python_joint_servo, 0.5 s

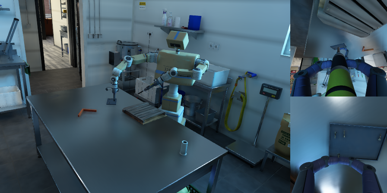R joints 89 39 -120 47 -64 21 -107, 460 -482 33, 0 2 -100, -87 -49 -1, 0, tips 0 -7 130, 0 7 130. L joints 86 3 -89 86 -40 -3 -6, 397 -163 211, 9 -76 -64, 100 10 2, 25, tips 0 22 130, 0 -20 131. Torso joints 483. Base. Camera 2207 517 894, -87 -33 -37, -38 92 7
right.servo_j([1.545, 0.688, -2.096, 0.813, -1.114, 0.362, -1.863])
right.gripper.move(0.000)
right.move_thumb(0.000, -0.007, 0.130)
right.move_index(0.000, 0.007, 0.130)
left.servo_j([1.508, 0.046, -1.556, 1.494, -0.696, -0.053, -0.103])
left.gripper.move(0.025)
left.move_thumb(0.000, 0.022, 0.130)
left.move_index(0.000, -0.020, 0.131)
torso.move(0.483)
base.move(0.000, 0.000, 0.000)

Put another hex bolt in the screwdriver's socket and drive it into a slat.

right.servo_j([1.543, 0.691, -1.989, 0.754, -1.227, 0.388, -1.585])
right.move_thumb(0.000, -0.005, 0.128)
right.move_index(0.000, 0.003, 0.128)
left.servo_j([1.509, 0.046, -1.555, 1.495, -0.698, -0.052, -0.101])
left.gripper.move(0.011)
left.move_thumb(0.000, 0.003, 0.120)
left.move_index(0.000, 0.011, 0.106)
